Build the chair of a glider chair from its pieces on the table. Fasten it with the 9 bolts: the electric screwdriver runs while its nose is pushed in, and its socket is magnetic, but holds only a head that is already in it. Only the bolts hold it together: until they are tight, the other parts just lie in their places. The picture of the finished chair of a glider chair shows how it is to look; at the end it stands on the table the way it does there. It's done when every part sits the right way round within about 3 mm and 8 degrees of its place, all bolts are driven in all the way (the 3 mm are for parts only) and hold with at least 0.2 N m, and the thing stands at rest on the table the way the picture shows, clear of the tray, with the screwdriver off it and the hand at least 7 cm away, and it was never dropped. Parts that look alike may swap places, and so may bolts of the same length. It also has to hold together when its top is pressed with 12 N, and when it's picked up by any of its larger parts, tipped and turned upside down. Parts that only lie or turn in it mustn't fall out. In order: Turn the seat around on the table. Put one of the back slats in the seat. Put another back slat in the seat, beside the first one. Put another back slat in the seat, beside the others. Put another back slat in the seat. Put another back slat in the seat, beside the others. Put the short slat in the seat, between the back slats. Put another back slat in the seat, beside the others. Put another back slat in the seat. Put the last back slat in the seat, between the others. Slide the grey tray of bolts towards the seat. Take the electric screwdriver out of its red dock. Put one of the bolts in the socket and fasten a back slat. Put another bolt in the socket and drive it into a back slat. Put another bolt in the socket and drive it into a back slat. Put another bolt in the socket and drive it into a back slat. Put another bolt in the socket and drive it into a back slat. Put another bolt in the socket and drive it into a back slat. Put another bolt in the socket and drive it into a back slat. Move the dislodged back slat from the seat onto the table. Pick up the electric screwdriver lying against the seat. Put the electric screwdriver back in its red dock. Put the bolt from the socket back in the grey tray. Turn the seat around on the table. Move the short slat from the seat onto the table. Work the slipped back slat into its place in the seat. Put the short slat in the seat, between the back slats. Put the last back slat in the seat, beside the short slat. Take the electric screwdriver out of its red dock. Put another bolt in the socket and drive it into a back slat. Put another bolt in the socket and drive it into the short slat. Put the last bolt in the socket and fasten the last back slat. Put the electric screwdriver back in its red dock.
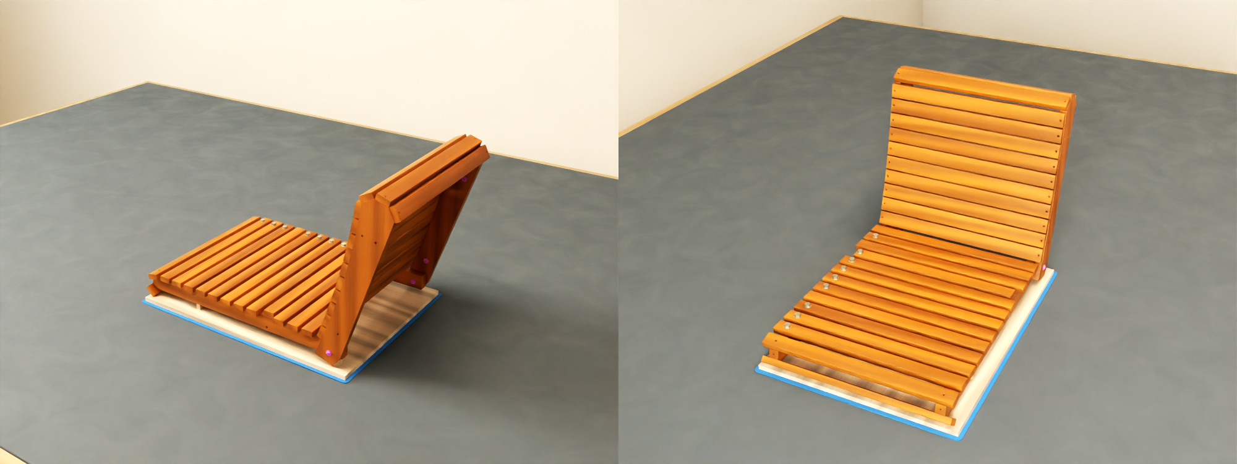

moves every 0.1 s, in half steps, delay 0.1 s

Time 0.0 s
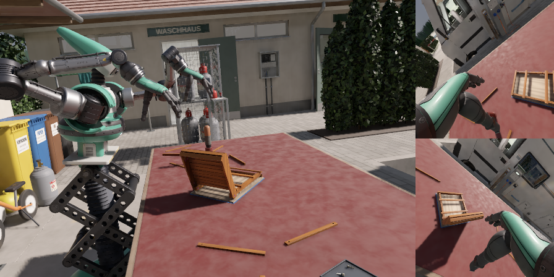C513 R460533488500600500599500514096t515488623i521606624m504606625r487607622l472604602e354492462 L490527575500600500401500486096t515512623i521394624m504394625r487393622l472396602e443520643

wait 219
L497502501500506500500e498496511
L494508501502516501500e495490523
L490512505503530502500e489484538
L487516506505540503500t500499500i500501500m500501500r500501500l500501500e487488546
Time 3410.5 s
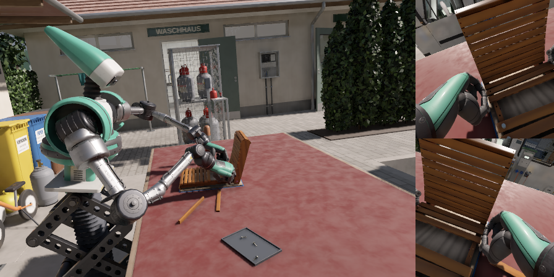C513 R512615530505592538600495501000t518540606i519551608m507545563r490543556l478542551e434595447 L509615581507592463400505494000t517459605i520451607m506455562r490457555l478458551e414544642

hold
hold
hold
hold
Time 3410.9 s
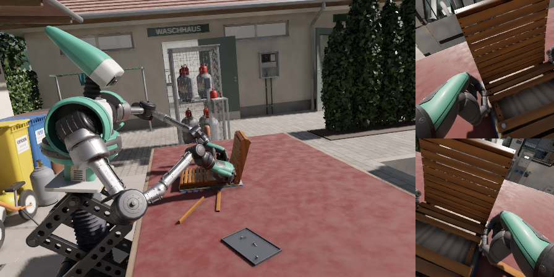C513 R512615531505592538600495501000t517540606i519551608m507545563r490543556l478542551e434595447 L509615581507592463400505494000t517459605i520451607m506455562r490457555l478458551e414544642

hold
hold
hold
hold
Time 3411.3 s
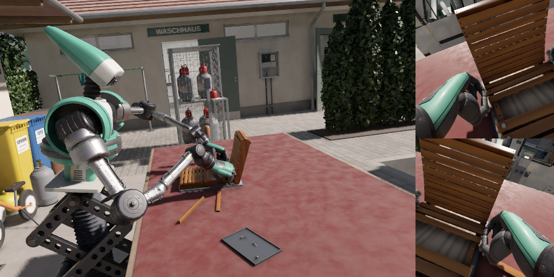C513 R512615531505592538600495501000t517540606i519551608m507545563r490543556l478542551e434595447 L509615581507592463400505494000t517459605i520451607m506455562r490457555l478458551e414544642

hold
hold
hold
hold
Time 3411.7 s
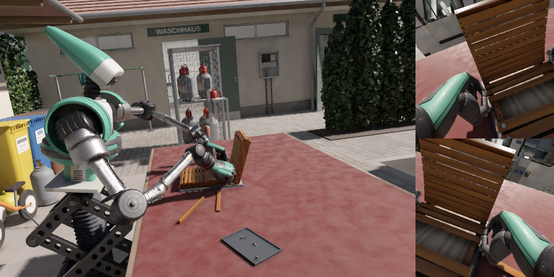C513 R512615531505592538600495501000t517540606i519551608m507545563r490543556l478542551e434595447 L509615581507592463400505494000t517459605i520451607m506455562r490457555l478458551e414544642

hold
hold
hold
hold
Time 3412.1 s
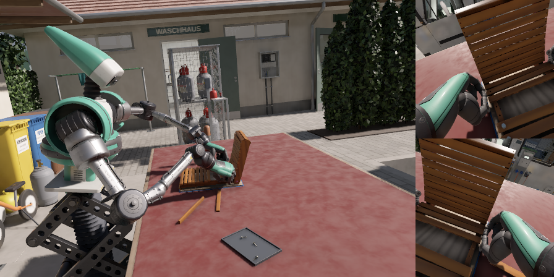C513 R512615531505592538600495501000t517540606i519551608m507545563r490543556l478542551e434595447 L509615581507592463400505494000t517459605i520451607m506455562r490457555l478458551e414544642

hold
hold
hold
hold
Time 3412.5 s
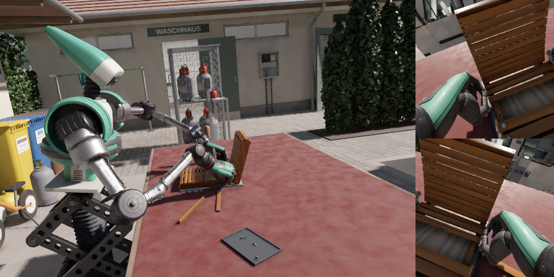C513 R512615531505592538600495501000t517540606i519551608m507545563r490543556l478542551e434595447 L509615581507592463400505494000t517459605i520451607m506455562r490457555l478458551e414544642

hold
hold
hold
hold
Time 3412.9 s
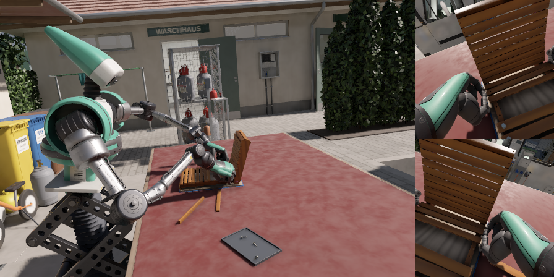C513 R512615531505592538600495501000t517540606i519551608m507545563r490543556l478542551e434595447 L509615581507592463400505494000t517459605i520451607m506455562r490457555l478458551e414544642

hold
hold
hold
hold
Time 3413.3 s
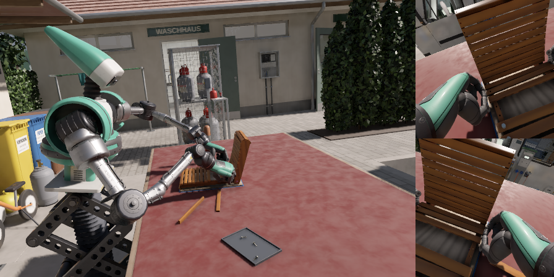C513 R512615531505592538600495501000t517540606i519551608m507545563r490543556l478542551e434595447 L509615581507592463400505494000t517459605i520451607m506455562r490457555l478458551e414544642

hold
hold
hold
hold
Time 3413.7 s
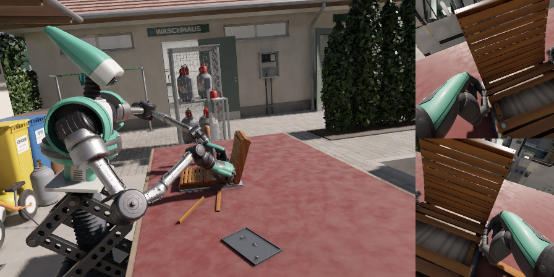C513 R512615531505592538600495501000t517540606i519551608m507545563r490543556l478542551e434595447 L509615581507592463400505494000t517459605i520451607m506455562r490457555l478458551e414544642

hold
hold
hold
hold
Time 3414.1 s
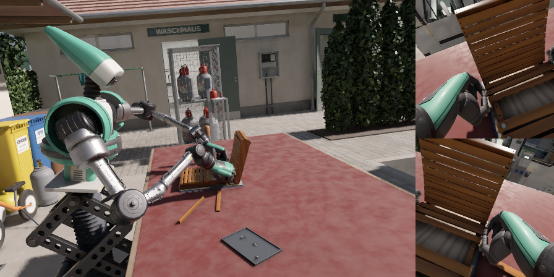C513 R512615531505592538600495501000t517540606i519551608m507545563r490543556l478542551e434595447 L509615581507592463400505494000t517459605i520451607m506455562r490457555l478458551e414544642

hold
hold
hold
hold
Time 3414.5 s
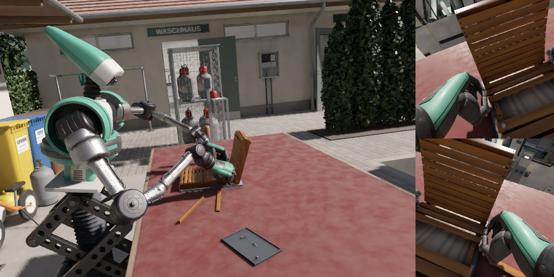C513 R512615531505592538600495501000t517540606i519551608m507545563r490543556l478542551e434595447 L509615581507592463400505494000t517459605i520451607m506455562r490457555l478458551e414544642

hold
hold
hold
hold
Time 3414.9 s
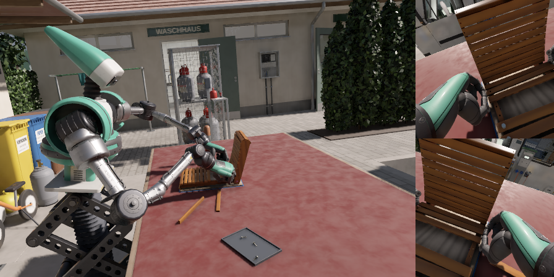C513 R512615531505592538600495501000t517540606i519551608m507545563r490543556l478542551e434595447 L509615581507592463400505494000t517459605i520451607m506455562r490457555l478458551e414544642

hold
hold
hold
hold
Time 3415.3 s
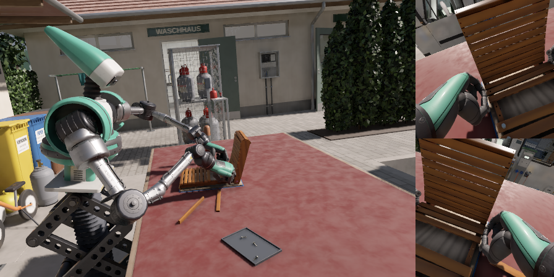C513 R512615531505592538600495501000t517540606i519551608m507545563r490543556l478542551e434595447 L509615581507592463400505494000t517459605i520451607m506455562r490457555l478458551e414544642

hold
hold
hold
hold
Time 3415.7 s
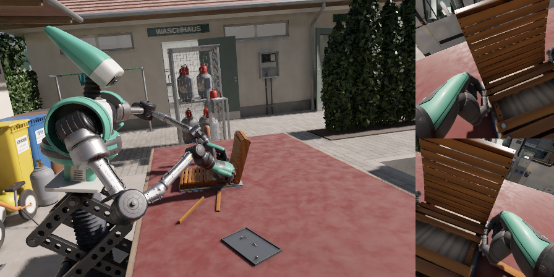C513 R512615531505592538600495501000t517540606i519551608m507545563r490543556l478542551e434595447 L509615581507592463400505494000t517459605i520451607m506455562r490457555l478458551e414544642

hold
hold
hold
hold
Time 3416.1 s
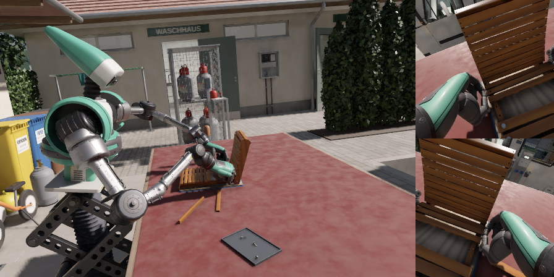C513 R512615531505592538600495501000t517540606i519551608m507545563r490543556l478542551e434595447 L509615581507592463400505494000t517459605i520451607m506455562r490457555l478458551e414544642

hold
hold
hold
hold
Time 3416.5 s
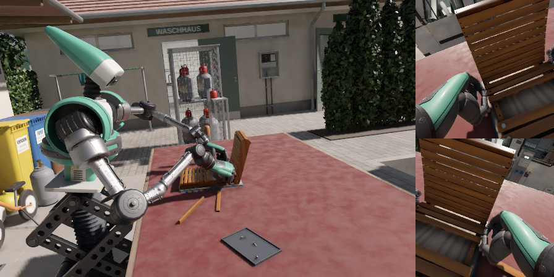C513 R512615531505592538600495501000t517540606i519551608m507545563r490543556l478542551e434595447 L509615581507592463400505494000t517459605i520451607m506455562r490457555l478458551e414544642

hold
hold
hold
hold
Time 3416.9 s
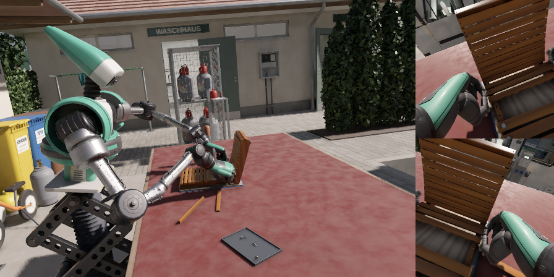C513 R512615531505592538600495501000t517540606i519551608m507545563r490543556l478542551e434595447 L509615581507592463400505494000t517459605i520451607m506455562r490457555l478458551e414544642

hold
hold
R497500501 L499500497
hold
